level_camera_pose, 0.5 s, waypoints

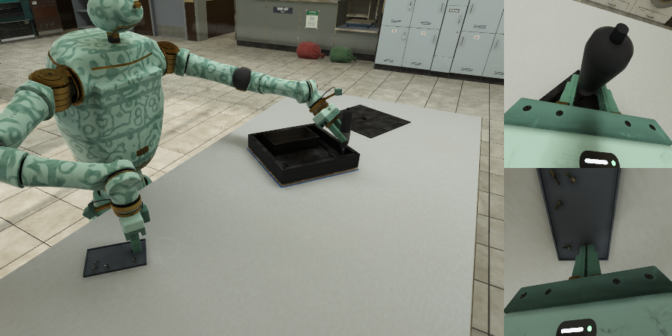R -301 632 684, 1 100 0, -49 1 87, 2. L 325 517 1120, 65 65 -39, -52 0 -86, 35. Base. Camera 1407, 0 50 87, 100 0 0
R425658421501600500451501587002 L581629530565565461448500414035 B500500500

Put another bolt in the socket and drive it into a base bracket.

R425658421501600500451500587000 L581631530564566461448500415026
